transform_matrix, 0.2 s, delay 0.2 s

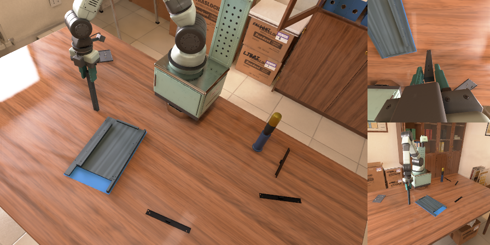R 305 -287 968, 1 1 -100, 22 -98 -1, 31. Camera 781 397 1703, -56 -28 -78, -57 81 12
matrix: 0.975 0.220 0.014 0.305 0.219 -0.976 0.012 -0.287 0.016 -0.009 -1.000 0.968; gripper: 0.031

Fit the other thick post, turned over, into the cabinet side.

matrix: 0.877 0.217 -0.428 0.313 0.195 -0.976 -0.096 -0.285 -0.439 0.001 -0.898 0.966
